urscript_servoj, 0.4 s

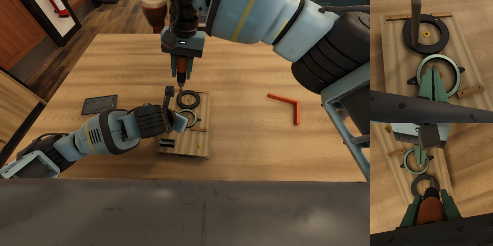R joints 125 5 -81 68 -85 98 -109, 559 16 192, -6 7 -100, 14 99 6, 36. L joints 78 27 -68 124 24 -83 -130, 484 16 49, 58 -33 -75, -50 -87 0, 2. Torso joints 350. Base. Camera 199 0 475, 52 1 -86, 1 -100 0
servoj([2.1751, 0.0923, -1.4172, 1.1782, -1.4834, 1.7111, -1.8987]) # right
rq_move(171) # right
servoj([1.3581, 0.4626, -1.1819, 2.1607, 0.4270, -1.4436, -2.2690]) # left
rq_move(251) # left
set_torso([0.350])
set_base([0.000, 0.000, 0.0000])

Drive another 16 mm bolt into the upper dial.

servoj([2.1751, 0.0480, -1.4169, 1.1010, -1.4904, 1.7373, -2.3441]) # right
rq_move(255) # right
servoj([1.3500, 0.4622, -1.1933, 2.1316, 0.4338, -1.4401, -2.2751]) # left
rq_move(255) # left
set_base([0.000, 0.000, 0.0001])
